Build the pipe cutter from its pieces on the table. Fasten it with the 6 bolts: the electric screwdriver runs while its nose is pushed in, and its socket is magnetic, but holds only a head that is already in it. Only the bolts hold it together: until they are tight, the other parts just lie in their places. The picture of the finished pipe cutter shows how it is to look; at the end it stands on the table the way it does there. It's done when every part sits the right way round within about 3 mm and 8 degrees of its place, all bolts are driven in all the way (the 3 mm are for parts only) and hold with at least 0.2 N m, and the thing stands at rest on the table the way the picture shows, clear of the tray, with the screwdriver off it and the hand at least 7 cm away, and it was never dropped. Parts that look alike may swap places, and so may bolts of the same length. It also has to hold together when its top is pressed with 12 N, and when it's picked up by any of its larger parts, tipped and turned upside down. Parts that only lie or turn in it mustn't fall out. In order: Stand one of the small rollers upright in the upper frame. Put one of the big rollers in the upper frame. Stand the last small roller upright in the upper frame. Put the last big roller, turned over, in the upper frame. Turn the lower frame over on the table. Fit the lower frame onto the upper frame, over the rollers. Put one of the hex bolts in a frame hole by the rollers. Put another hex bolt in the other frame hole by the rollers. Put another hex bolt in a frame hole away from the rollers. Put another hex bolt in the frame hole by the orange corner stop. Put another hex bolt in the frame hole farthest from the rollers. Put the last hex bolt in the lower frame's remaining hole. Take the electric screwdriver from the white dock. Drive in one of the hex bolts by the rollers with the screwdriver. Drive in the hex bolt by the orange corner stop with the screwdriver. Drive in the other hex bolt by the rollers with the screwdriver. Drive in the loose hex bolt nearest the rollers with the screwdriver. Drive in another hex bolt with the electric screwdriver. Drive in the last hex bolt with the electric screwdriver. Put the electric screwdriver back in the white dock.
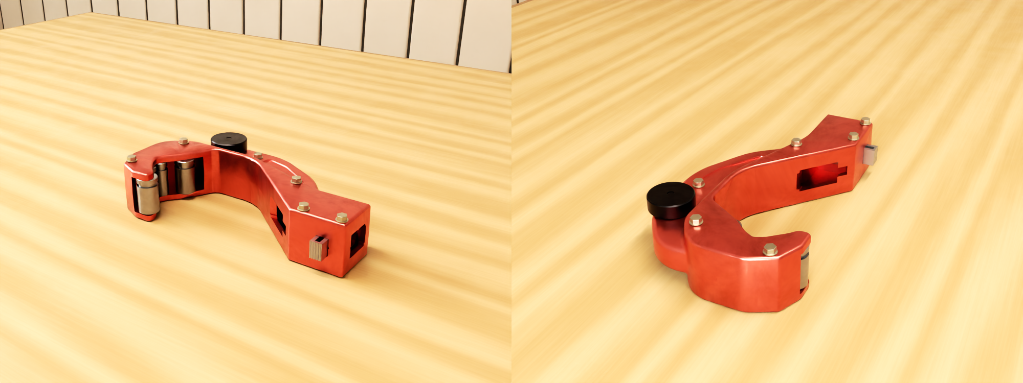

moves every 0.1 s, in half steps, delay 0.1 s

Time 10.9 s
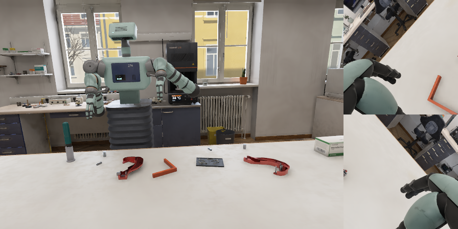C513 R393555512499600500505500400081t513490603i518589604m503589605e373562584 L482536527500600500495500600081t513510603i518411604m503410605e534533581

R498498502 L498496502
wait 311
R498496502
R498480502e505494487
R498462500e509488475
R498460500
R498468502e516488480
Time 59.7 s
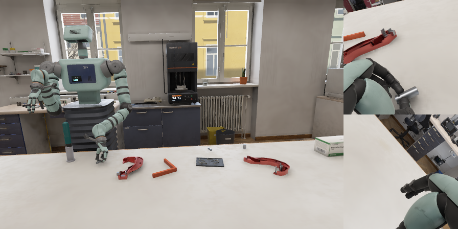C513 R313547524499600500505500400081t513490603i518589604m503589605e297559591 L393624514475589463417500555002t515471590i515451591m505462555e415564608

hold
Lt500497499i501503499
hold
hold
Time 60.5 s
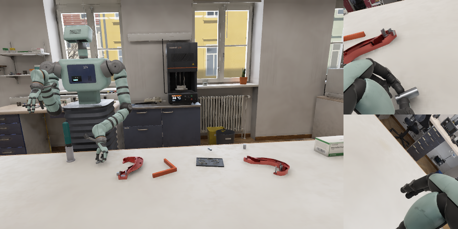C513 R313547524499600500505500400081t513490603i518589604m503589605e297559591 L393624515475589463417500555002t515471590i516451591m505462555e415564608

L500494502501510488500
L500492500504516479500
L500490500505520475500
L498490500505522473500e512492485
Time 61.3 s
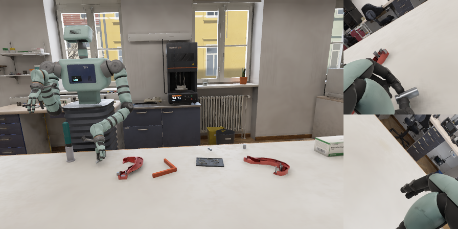C513 R313547524499600500505500400081t513490603i518589604m503589605e297559591 L394622514497596472437520575002t515471590i516451591m505462555e418562605

L500492500507522473500
L500492500507522473500
L498492500505522473500
L498492500505522473500e510490483
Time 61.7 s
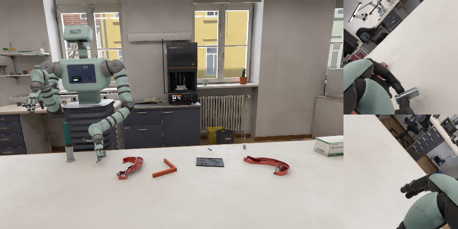C513 R313547524499600500505500400081t513490603i518589604m503589605e297559591 L394621514513596475455528585002t515471590i516451591m505462555e419561602

L498492500505520473500
L498494500505520473500
L496494500505522473500
L496496500505522473500
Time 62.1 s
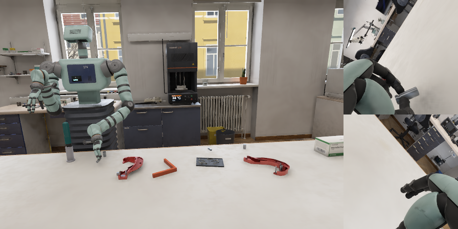C513 R313547524499600500505500400081t513490603i518589604m503589605e297559591 L394620514529592476476532592002t515471590i516451591m505462555e421559599

L498498500505522473500t501497499
L498498500507522471500
L498498502507520471500
L496498502505520473500e506490483
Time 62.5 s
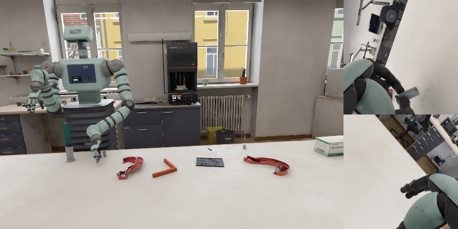C513 R313547524499600500505500400081t513490603i518589604m503589605e297559591 L394620514544586473499530595002t515471590i516451591m505462555e422558597

L496496502505522473500
L496498502505522473500
L496500500505522473500
L496500500507522473500
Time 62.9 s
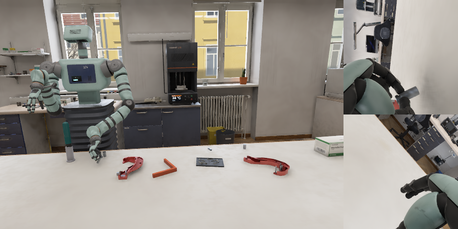C513 R313547524499600500505500400081t513490603i518589604m503589605e297559591 L394620513557576468520525595002t515471590i516451591m505462555e423556594

L498498500507520473500
L498496500505520473500
L498498500505522473500
L498500502505522473500
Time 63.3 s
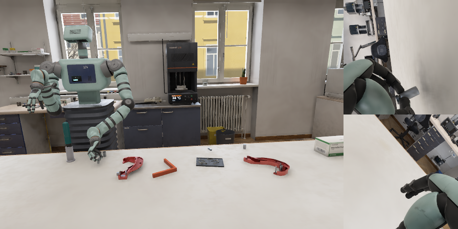C513 R313547524499600500505500400081t513490603i518589604m503589605e297559591 L394620513566565461539514591002t515471590i516451591m505462555e423555591

L498498502505520475500
L498498502504516479500
L498498504502510486500
L498498504501506492500
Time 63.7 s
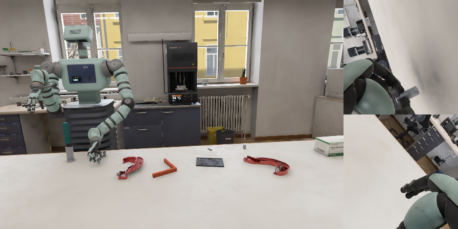C513 R313547524499600500505500400081t513490603i518589604m503589605e297559591 L394620513570554454553503585002t515471590i516451591m505462555e424553589

L500496502
L500496500
hold
hold
hold
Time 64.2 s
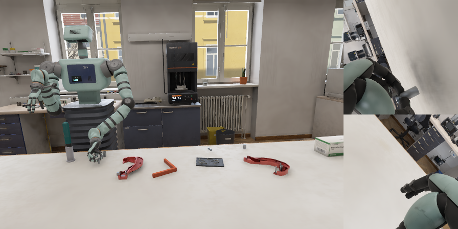C513 R313547524499600500505500400081t513490603i518589604m503589605e297559591 L394620513571553453555502584002t515471590i516451591m505462555e424553589

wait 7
L498502502
L498506500502498500500
L498506500
L496502500
Le495496492
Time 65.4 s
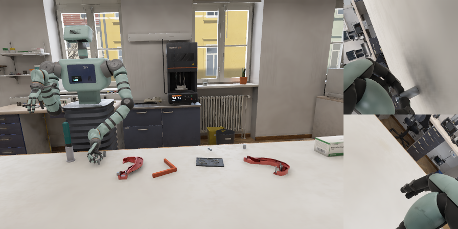C513 R313547524499600500505500400081t513490603i518589604m503589605e297559591 L394622513571553454554501584002t515471590i516451591m505462555e422553589

Lt500498499i500502499
Lt500499500i500501500
Lt500501500i500499500
Lt500502500i500498500
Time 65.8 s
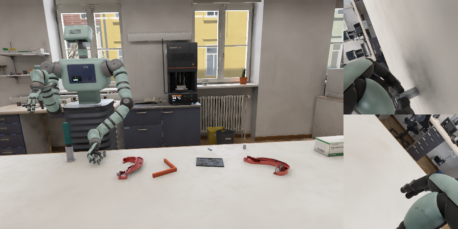C513 R313547524499600500505500400081t513490603i518589604m503589605e297559591 L394622513571553454554501584002t515471590i516451592m505462555e422553588

Lt500502500i500498500
Lt500503500i500497500
Lm500500501
Li499498500m500501504
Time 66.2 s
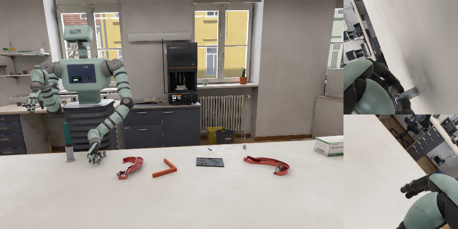C513 R313547524499600500505500400081t513490603i518589604m503589605e297559591 L394622513571553454554501584005t515473590i516448592m505462555e422553588

Lt500503500i499497500
Lt500506500i499494500m500500504
Lt499505500i499495500m500500503
Lm500500503
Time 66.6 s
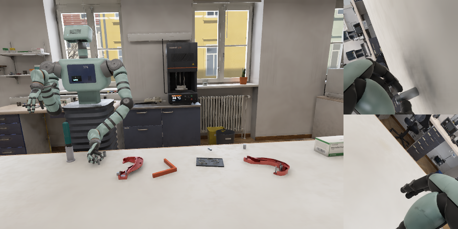C513 R313547524499600500505500400081t513490603i518589604m503589605e297559591 L394622513571553454554501584010t515477590i515445592m505463559e422553588

hold
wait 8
Lt500502500i500498500
L496492504
L493486507
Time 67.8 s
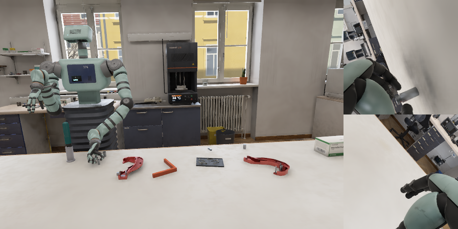C513 R313547524499600500505500400081t513490603i518589604m503589605e297559591 L394622513571553454554501584016t514480590i514441592m505463562e422553588

L491482507
L489476509
L489464509
L489450507
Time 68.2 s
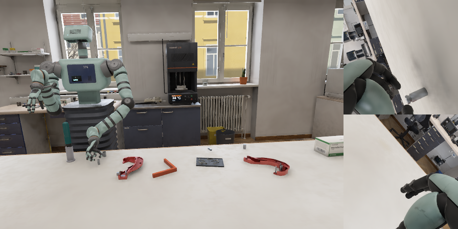C513 R313547524499600500505500400081t513490603i518589604m503589605e297559591 L391618514571553454554501584018t514481590i514440592m505463562e424553589

L492454505
L498468502
L500482502
L498492502
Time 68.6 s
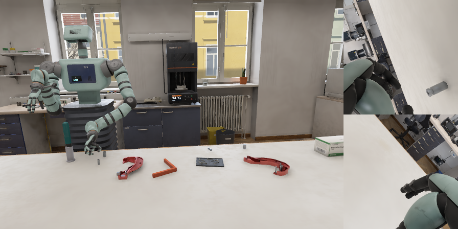C513 R313547524499600500505500400081t513490603i518589604m503589605e297559591 L390610515571554454554501584018t514481590i514439592m505463562e427552590

hold
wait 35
Lt500502502i500498503m500500502
Lt501507509i500490510m499499515
Lt500518514i501480513m498483534
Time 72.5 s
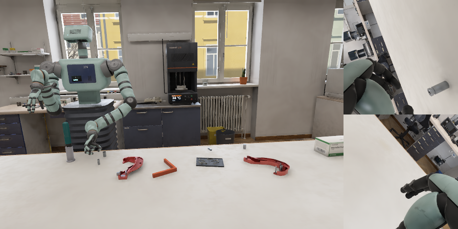C513 R313547524499600500505500400081t513490603i518589604m503589605e297559591 L390609515571553454554501584019t514482591i514438594m505464563e427552590

Lt501525511i502477509m498462540
Lt499522504i504482502m499453528
Lm500461510
Lt498506499m500478501
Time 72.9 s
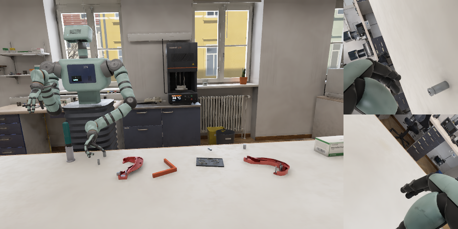C513 R313547524499600500505500400081t513490603i518589604m503589605e297559591 L390609515571553454554501584076t514507604i516413605m503425606e427552590

Lm500490499
hold
hold
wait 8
L500494502t500492501i500507501m500503500
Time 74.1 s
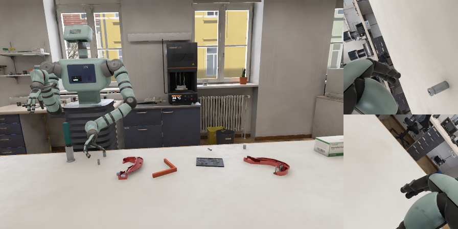C513 R313547524499600500505500400081t513490603i518589604m503589605e297559591 L390609515571553454554501584081t513511603i518411604m503410605e427552590

L502484502500498502500t500487501i500513501m500509500
L504474502503498506500t500484501i500516501m500512500e515490494
L506478501508494515500t500487500i500514500m500512500
L510490501515490525500t500487500i500513500m500512500
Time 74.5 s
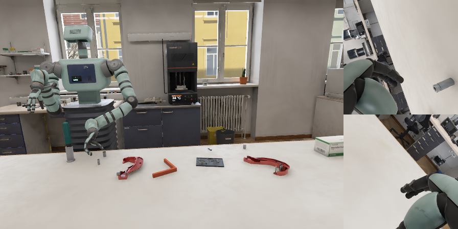C513 R313547524499600500505500400081t513490603i518589604m503589605e297559591 L391606515570557456553501585063t513497604i518425605m503420605e429551590

L514496498517488530500t500486500i500513500m500512500
L516496498518488532500t500487500i500512500m500512500
L516498500516488532500t500495500i500505500m500512500
L514498502516488532500t500497500i500504500m500510500
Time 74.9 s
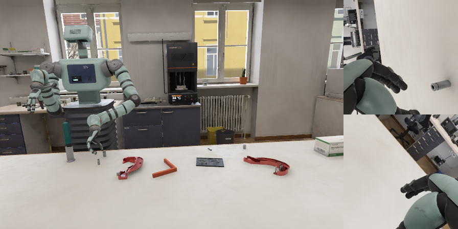C513 R313547524499600500505500400081t513490603i518589604m503589605e297559591 L394606515558576470545501590033t513482604i518440605m503434605e434549590

L516498500515488530500t500498500m500505500e526482497
L516498498513488531500t500499500i500499500m500501500
L516500498514488533500t501493499i500504499m500502499
L516500500512488533500t501485497i500510498m500505499
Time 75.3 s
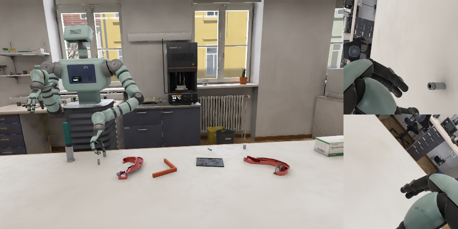C513 R313547524499600500505500400081t513490603i518589604m503589605e297560591 L397607515540590484536501593027t513481604i518441605m503441605e440545591

L516502500512488533500t502481494i500514496m500507498
L518504500510488533500t501486496i500509498m500506499
L516504500510488533500t499510502i500492502m500497501
L514502502510490531500
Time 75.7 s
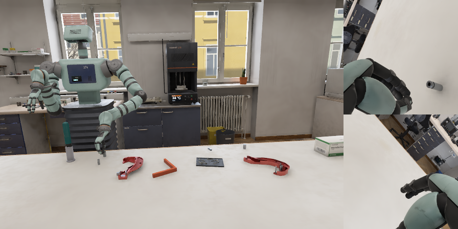C513 R313547524499600500505500400081t513490603i518589604m503589605e297560591 L400609515516599495527500596001t514464600i518453602m503447604e445543592

L512502501507492523500
L506500499504494516500
L504498502
hold
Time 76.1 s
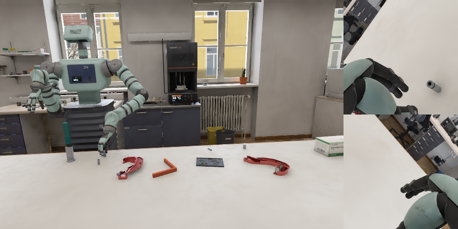C513 R313547524499600500505500400081t513490603i518589604m503589605e297560591 L402610515501600500521500598024t513478604i518443605m503442605e448541593

L498498502
hold
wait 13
L490498499
L470506497
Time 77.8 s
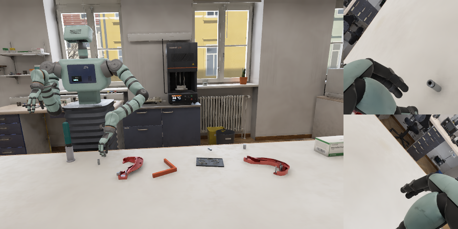C513 R313547524499600500505500400081t513490603i518589604m503589605e297560591 L402610515501600500521500598024t513479604i518442605m503442605e448541593

L455516497
L457526497500500500500
L468528498
L484522500
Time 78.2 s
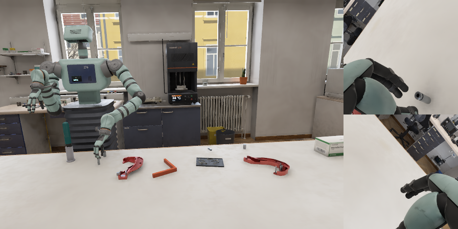C513 R313547524499600500505500400081t513490603i518589604m503589605e297560591 L394614514501600500521499598025t513479604i518442605m503442605e442545591

L494514501
hold
hold
hold
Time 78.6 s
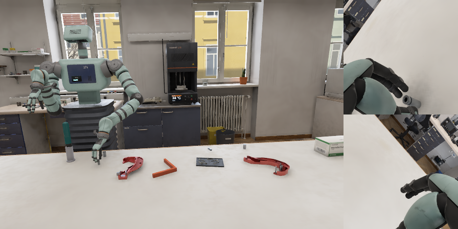C513 R313547524499600500505500400081t513490603i518589604m503589605e297560591 L392618514501600500521499598025t513479604i518442605m503442605e438546591

hold
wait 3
L500500502
L500502502
L498502502498498502500
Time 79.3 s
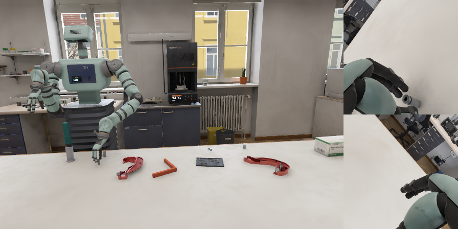C513 R313547524499600500505500400081t513490603i518589604m503589605e297560591 L393619514501600500521500598025t513479604i518442605m503442605e438547591

L498500502
L498500502500500500500
L500498502
Le501494494
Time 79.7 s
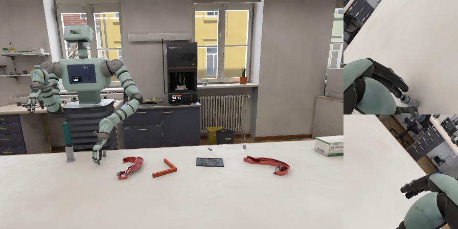C513 R313547524499600500505500400081t513490603i518589604m503589605e297560591 L392620514500600500521500598025t513479604i518442605m503442605e438547591

Lt500497500i500503500m500503500
Lt500496500i500505500m500505500
Lt500496500
Lt500496500i500505500m500505500
